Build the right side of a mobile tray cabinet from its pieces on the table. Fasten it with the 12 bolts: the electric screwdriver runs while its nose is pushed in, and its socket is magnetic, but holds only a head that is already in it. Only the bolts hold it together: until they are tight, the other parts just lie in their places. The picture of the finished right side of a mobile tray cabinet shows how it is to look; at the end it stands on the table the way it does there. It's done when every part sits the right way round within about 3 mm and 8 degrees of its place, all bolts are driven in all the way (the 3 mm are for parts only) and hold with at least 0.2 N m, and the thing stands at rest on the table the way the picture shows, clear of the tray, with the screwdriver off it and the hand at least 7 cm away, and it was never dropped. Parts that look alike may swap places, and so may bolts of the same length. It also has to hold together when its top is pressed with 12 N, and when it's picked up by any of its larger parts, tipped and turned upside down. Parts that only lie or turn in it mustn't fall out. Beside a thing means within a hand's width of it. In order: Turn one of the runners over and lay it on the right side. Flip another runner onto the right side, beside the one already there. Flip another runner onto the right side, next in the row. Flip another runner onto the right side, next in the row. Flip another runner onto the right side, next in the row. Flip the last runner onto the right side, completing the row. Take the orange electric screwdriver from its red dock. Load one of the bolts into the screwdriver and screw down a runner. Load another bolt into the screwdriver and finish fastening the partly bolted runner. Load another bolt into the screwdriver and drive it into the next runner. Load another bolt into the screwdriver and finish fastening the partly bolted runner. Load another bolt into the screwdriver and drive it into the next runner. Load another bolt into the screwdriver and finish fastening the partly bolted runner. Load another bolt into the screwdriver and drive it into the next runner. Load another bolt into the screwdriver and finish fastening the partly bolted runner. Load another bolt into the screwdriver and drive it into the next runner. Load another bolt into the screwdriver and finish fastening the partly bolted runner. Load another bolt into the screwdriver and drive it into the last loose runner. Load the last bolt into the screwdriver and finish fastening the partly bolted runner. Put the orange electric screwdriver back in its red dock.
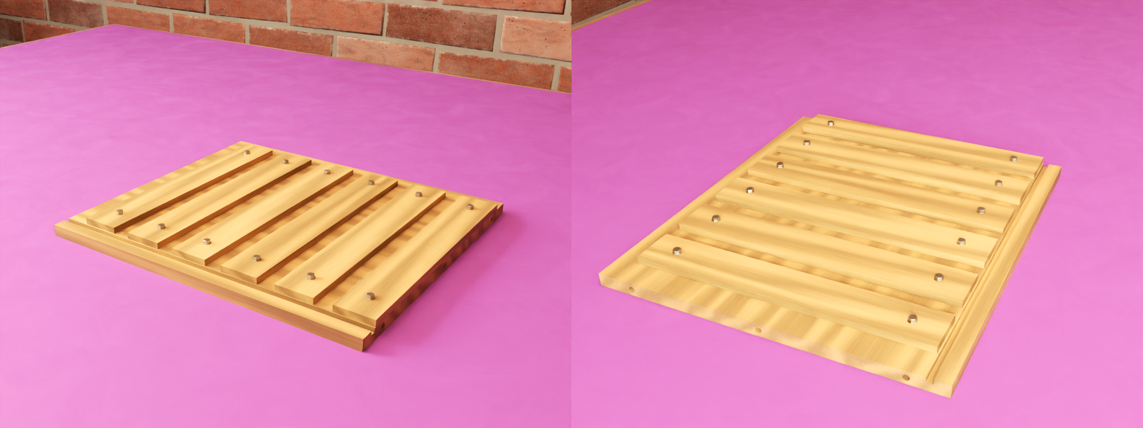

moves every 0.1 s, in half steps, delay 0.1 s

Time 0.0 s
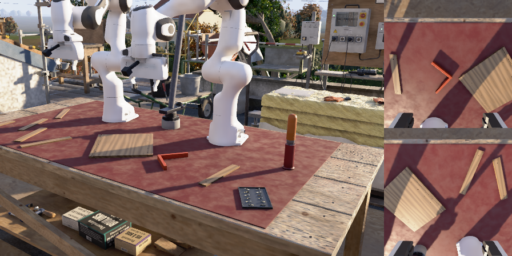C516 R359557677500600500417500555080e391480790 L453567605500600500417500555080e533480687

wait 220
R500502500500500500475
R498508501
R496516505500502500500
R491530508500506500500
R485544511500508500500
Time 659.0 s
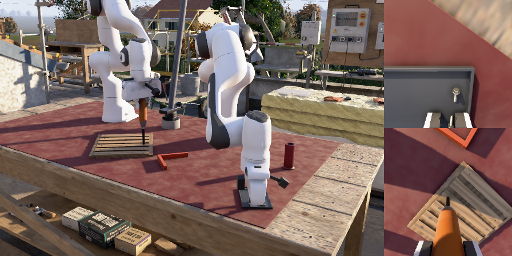C516 R444597664504600497431500427034e394487757 L546644527500600500497500400016e527523619

hold
hold
R499510503
hold
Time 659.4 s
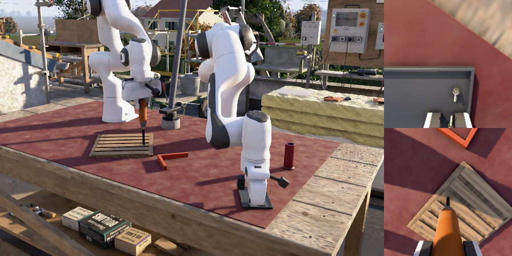C516 R444598664503600497431500427034e394487756 L546644527500600500497500400016e527523619

hold
hold
hold
hold
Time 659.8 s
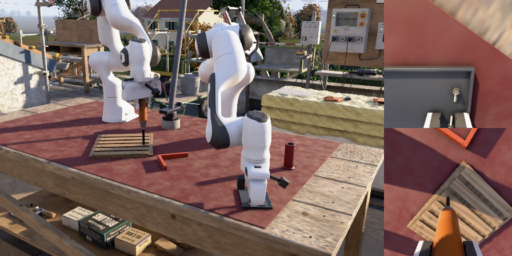C516 R444598664504600497431500427034e394487756 L546644527500600500497500400016e527523619

R499510503
hold
hold
hold
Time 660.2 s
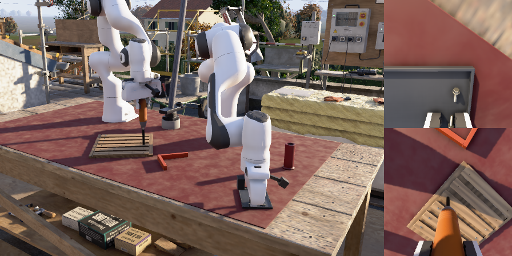C516 R444598664504600497431500427034e394487756 L546644527500600500497500400016e527523619

R500510500
hold
hold
hold
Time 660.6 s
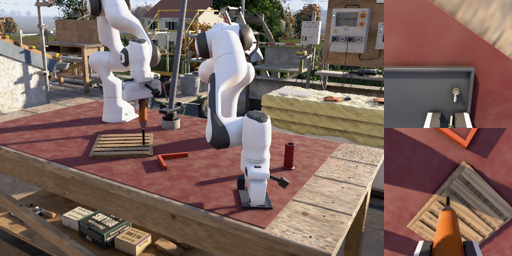C516 R444598664504600497431500427034e394488756 L546644527500600500497500400016e527523619

hold
hold
hold
hold
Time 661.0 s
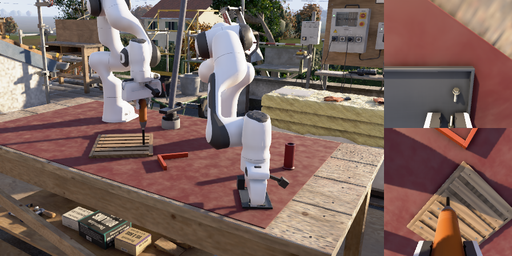C516 R444598664504600497431500427034e394488756 L546644527500600500497500400016e527523619

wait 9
R499506503 L500500500500498500484
R499500503500494500500
R499486503500488500500
R499464503500484500500
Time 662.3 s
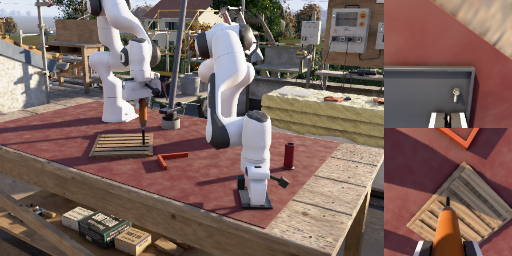C516 R444597664504600497433500425034e394487757 L546644527500600500498500400006e527523619

R499454503500488500500
R499464498500494500500
hold
hold
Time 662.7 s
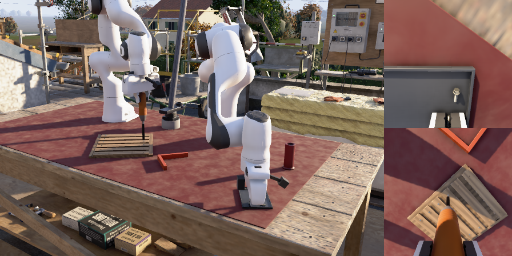C516 R443591665504600497439501421034e394486761 L546644527500600500498500400006e527523619

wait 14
L500500500500500500514
L500500500500500500504
hold
hold
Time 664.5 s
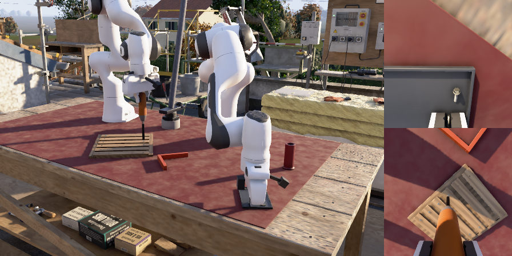C516 R444591665504600497439500421034e394486761 L546644527500600500498500400014e527523619

hold
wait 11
L503500501
L504500500
hold
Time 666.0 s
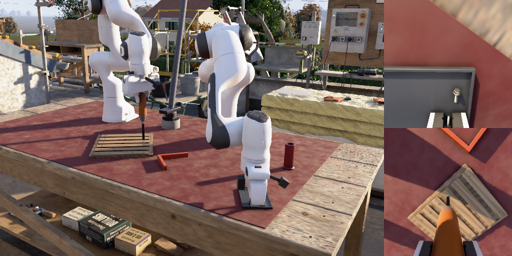C516 R444591665504600497439500421034e394486761 L547645527500600500498500400010e527523619

L502500499
L500500500500500500490
hold
L500500500
hold
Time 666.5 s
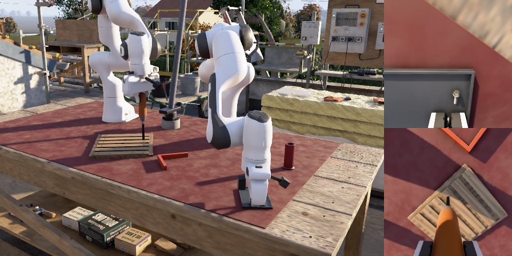C516 R444591665504600497439500421034e394486761 L547645527500600500498500400002e528523619

hold
hold
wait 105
R502494495 L500496500
R503488489 L500492500
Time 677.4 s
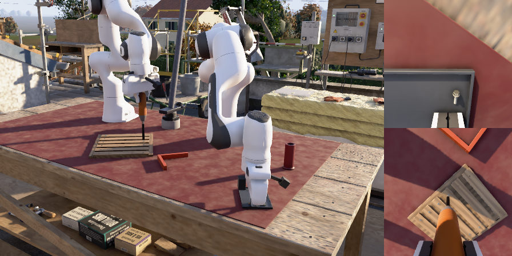C516 R444591665504600497439500421034e394486761 L547644527500600500498500400002e528523619

R503480480498502501500 L498486501
R504472470 L497480504500502500500
R504460459500504500500 L491474509499502503500
R506448446499506498500 L484474516501504506500
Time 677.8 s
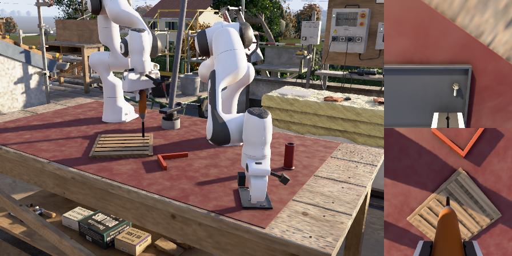C516 R444586660504600497438500421034e394486759 L547641527499600499497499400002e528521620

R509438438499506498500 L472472527501506511500
R509438435500506500500 L462472539503508517500
R510438432500506500500 L450472553504510523500
R509440431497506499500 L438478565506514527500
